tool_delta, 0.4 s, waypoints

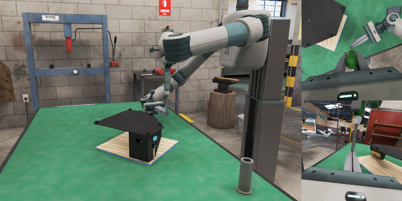R 84 385 1285, 44 1 -90, -90 0 -44, 2. L 89 232 1276, 0 100 1, -2 -1 100, 36. Base. Camera 486, 0 24 97, 100 0 0

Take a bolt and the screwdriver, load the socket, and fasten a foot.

R499500497500500500514 L500501498500500500490 B500500500
